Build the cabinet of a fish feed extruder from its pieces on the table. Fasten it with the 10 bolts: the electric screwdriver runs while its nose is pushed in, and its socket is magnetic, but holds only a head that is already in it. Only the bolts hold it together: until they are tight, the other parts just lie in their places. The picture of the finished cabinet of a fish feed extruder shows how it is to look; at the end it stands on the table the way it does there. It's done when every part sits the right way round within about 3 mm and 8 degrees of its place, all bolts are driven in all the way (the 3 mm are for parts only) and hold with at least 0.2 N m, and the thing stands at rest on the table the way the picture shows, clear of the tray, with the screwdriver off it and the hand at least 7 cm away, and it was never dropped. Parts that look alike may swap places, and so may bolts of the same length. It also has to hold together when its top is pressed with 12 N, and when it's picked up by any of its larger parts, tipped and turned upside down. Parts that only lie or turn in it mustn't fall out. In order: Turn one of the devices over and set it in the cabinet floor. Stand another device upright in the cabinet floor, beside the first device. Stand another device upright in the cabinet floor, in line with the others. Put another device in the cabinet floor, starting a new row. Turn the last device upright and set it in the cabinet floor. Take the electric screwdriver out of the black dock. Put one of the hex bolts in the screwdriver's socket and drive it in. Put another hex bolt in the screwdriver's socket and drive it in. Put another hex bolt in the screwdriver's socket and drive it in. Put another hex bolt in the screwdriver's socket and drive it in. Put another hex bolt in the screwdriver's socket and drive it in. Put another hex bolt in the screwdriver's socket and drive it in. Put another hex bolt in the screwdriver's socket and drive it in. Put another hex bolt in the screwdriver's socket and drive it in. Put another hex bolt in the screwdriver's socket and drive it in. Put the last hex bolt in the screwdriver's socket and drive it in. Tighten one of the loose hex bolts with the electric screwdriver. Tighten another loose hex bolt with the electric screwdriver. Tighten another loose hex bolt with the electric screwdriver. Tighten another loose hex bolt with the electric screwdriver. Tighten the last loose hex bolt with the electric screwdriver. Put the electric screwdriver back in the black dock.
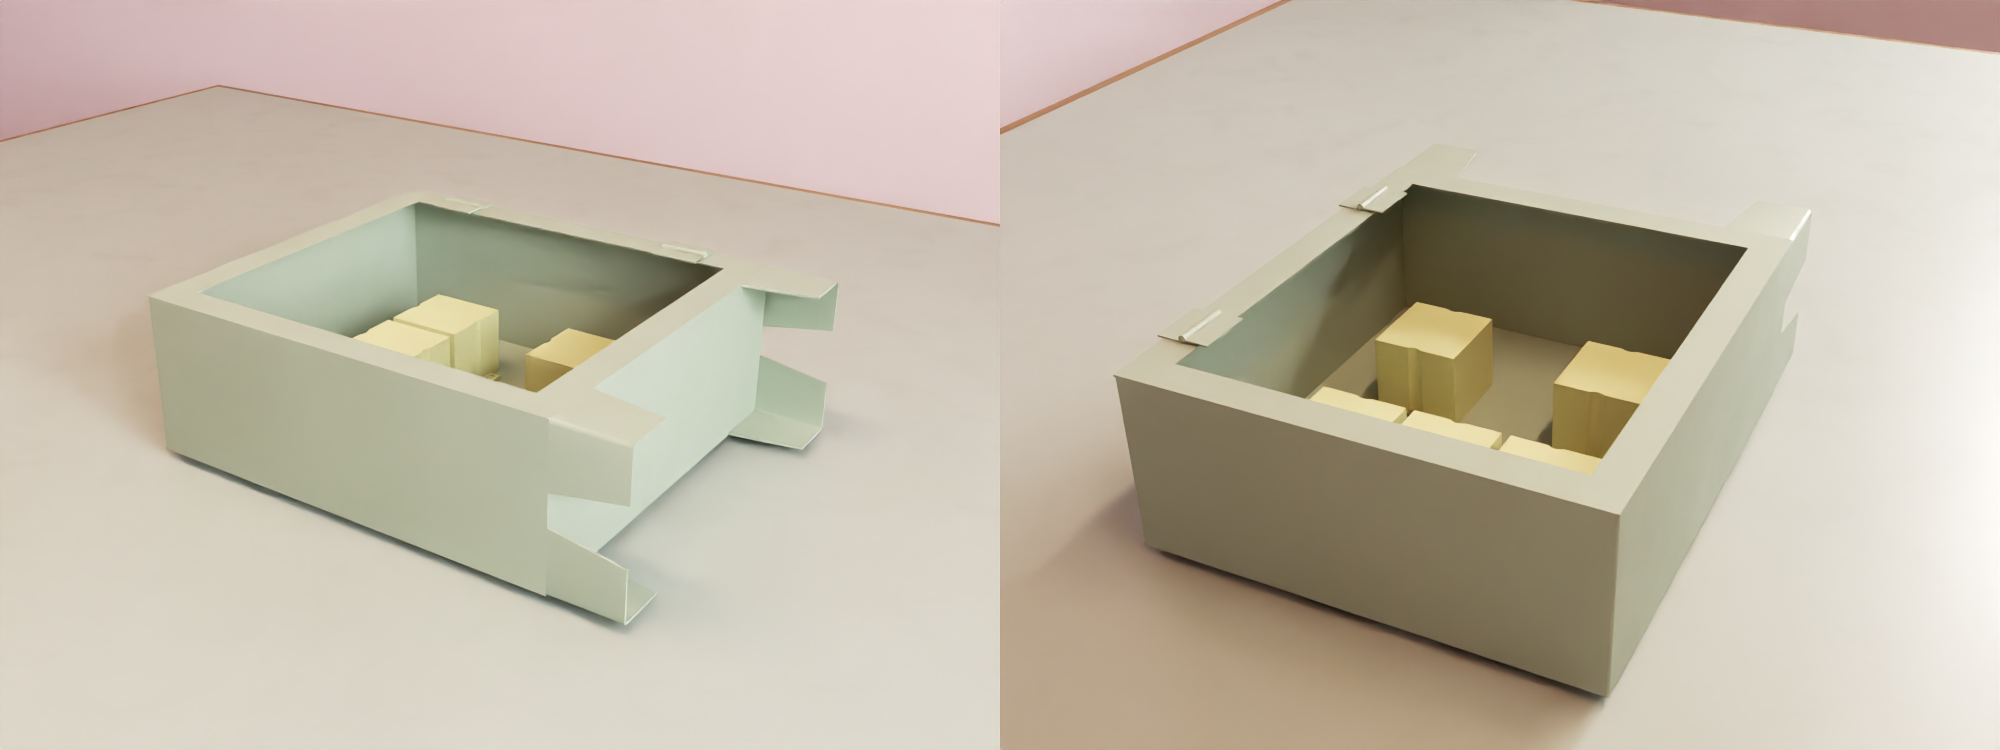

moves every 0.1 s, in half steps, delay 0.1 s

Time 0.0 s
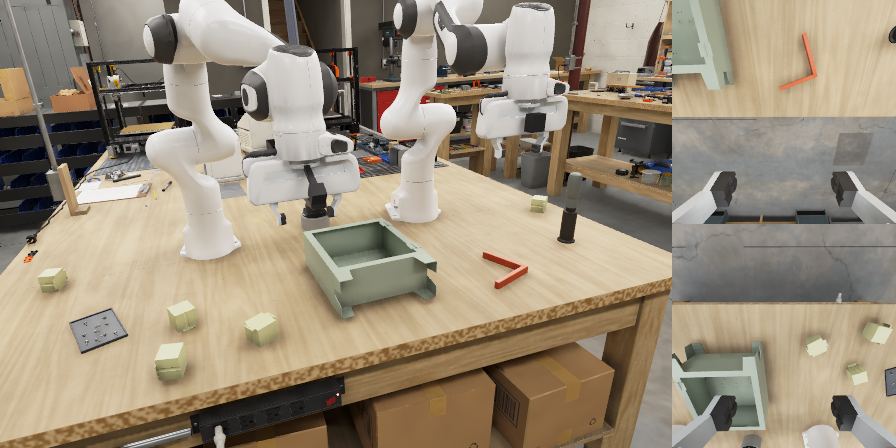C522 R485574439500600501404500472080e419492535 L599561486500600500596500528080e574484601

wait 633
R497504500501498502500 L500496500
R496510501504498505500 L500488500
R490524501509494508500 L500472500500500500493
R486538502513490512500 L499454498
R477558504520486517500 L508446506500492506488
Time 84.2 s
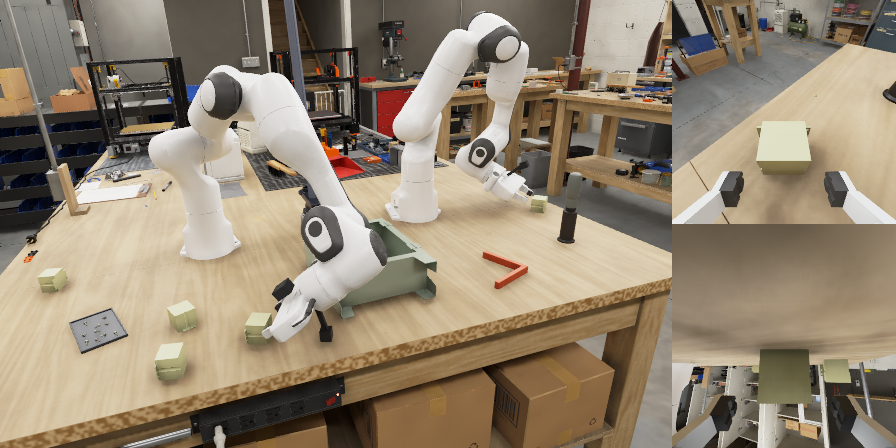C522 R461635450421560513484500401080e450527519 L671635623574544450444500417068e621501608

hold
hold
hold
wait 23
R498500501
R494504502
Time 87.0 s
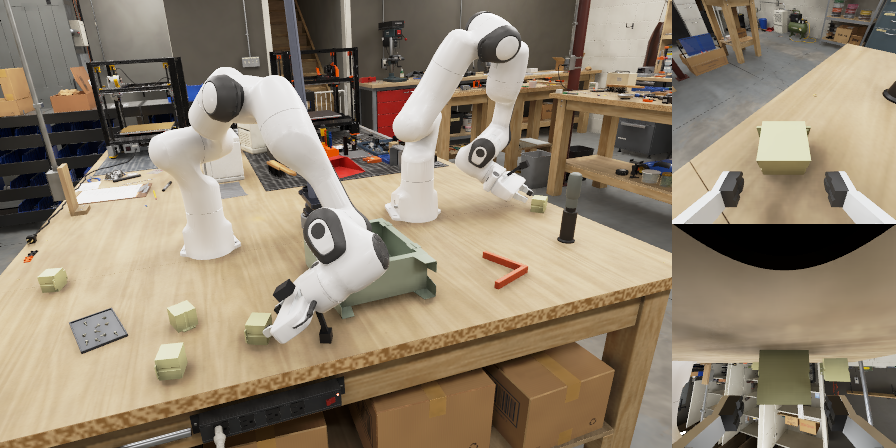C522 R461635450420558513484500401068e451528519 L671635623574544450444500417068e621501608

R487508503
R480512504
R475514505
R473516505
R477514504
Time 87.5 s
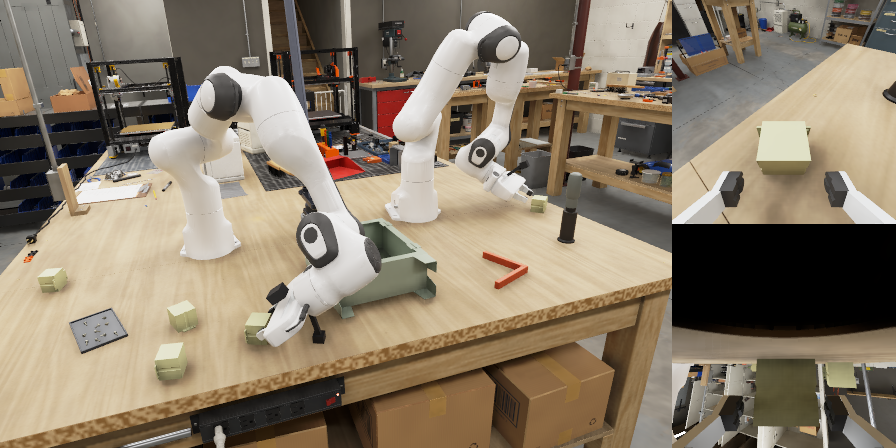C522 R457638451420558513484500401068e450527519 L670635623574544450444500417068e621501608

R484512503
R493508501
hold
hold
R500498500500500500460
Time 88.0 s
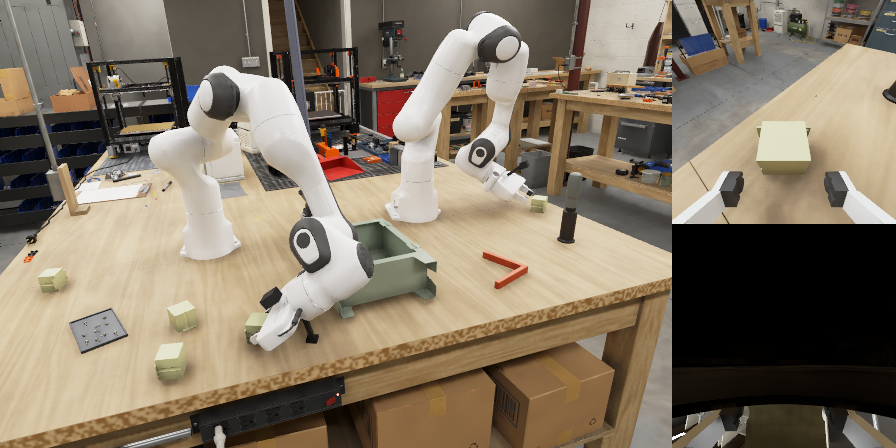C522 R454640451420558513484500401068e449527518 L670635623574544450444500417068e621501608

R500500500500500500460
R500500500500500500460
R500500500500500500460
R500500500500500500460
R500500500500500500490
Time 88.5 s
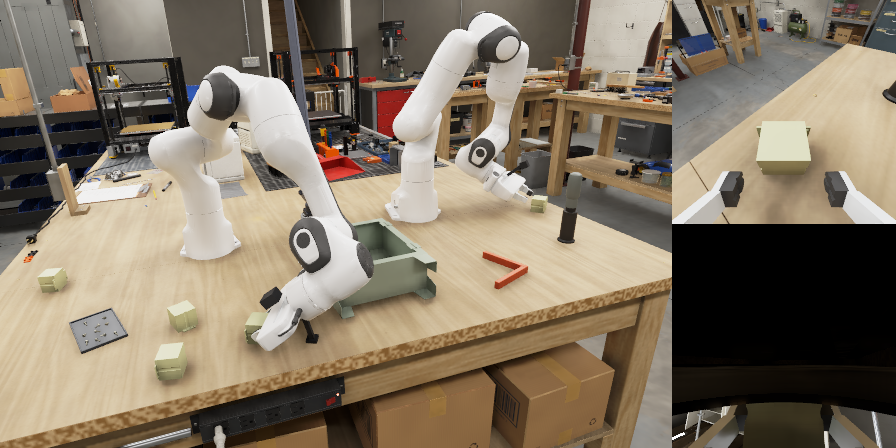C522 R454640451420558513484500401048e449527518 L671635623574544450444500417068e621501608

R500500500500500500490
R500500500500500500490
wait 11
R498494501
R498486501
R500474500499500496500
R500466500498500488500
R499474498496500477500
R500490500494500465500
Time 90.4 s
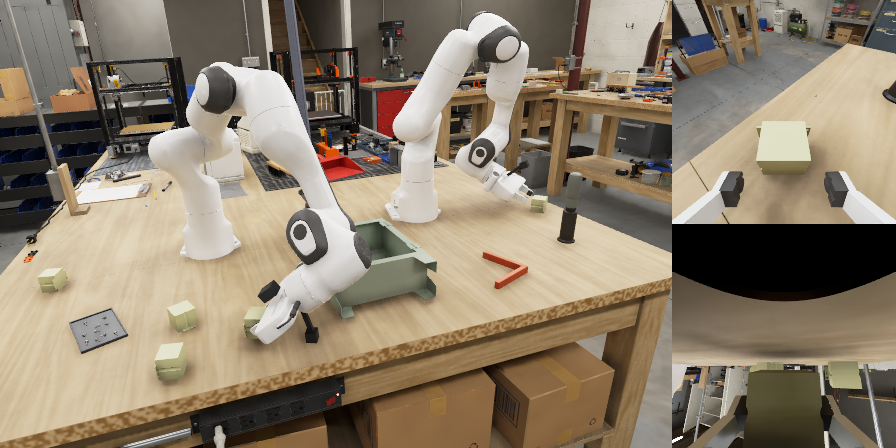C522 R453635451422561512484500401048e447522520 L670635623574544450444500417068e621501608

R500500500492500457500
R502502499493500451500
R500502500493502448500
R500504500493502448500
R502502499493500448500
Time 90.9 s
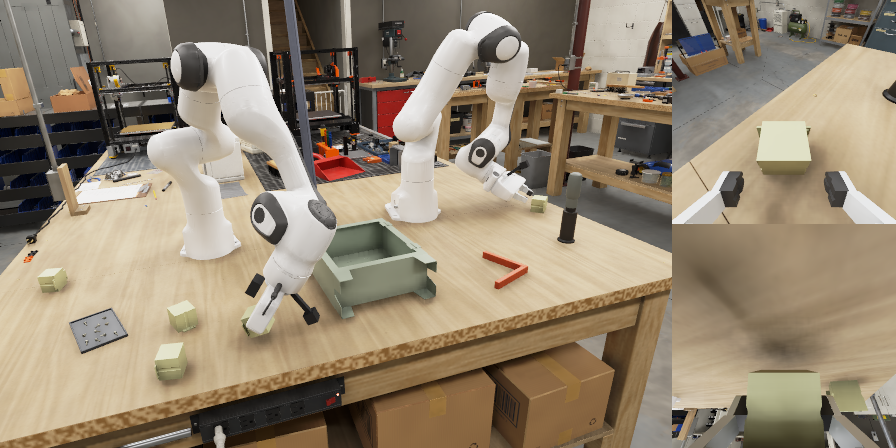C522 R453635451450586508484500401048e435508522 L671635623574544449444500417068e621501608

R499502498493500451500
R499500498491502450500
R500502500493500448500
R502500499493500448500
R500500497494500450500
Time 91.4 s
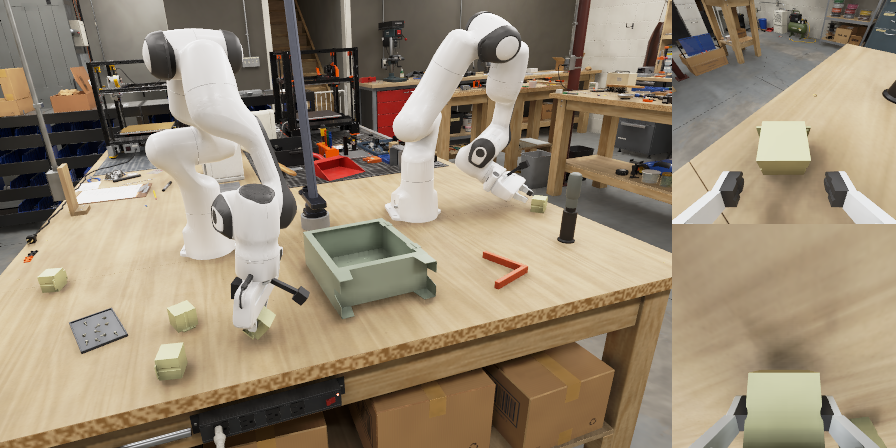C522 R453635451492600501484500401048e421501522 L671635623574544449444500417068e621501608

R499500498493502451500
R497500500491502450500
R500500500493500451500
R499498496494500453500
R500498497495500460500
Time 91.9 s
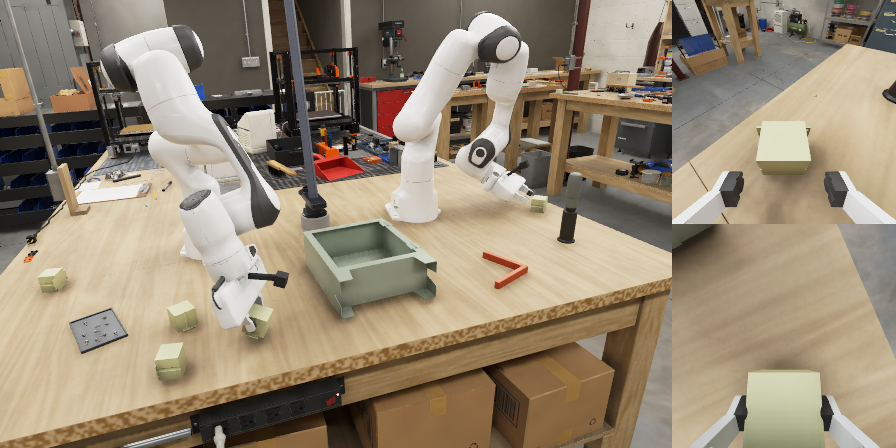C522 R453636452535594494484499401048e398503514 L671635623574544449444500417068e621501608

R500496497496500467500
R502500499498500476500
R500504497498500486500
R500506500
R501502502
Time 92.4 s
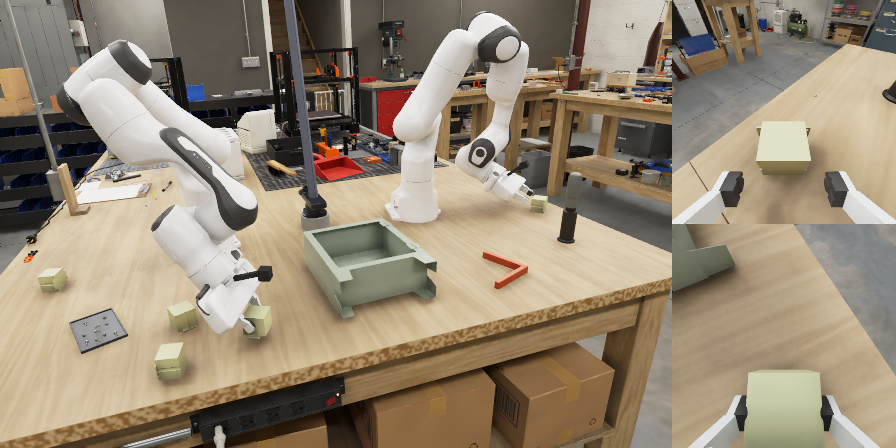C522 R453636451557582491484500401048e373514509 L671635623574544449444500417068e621501608

hold
hold
L500500500
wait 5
R499506498
R499512498
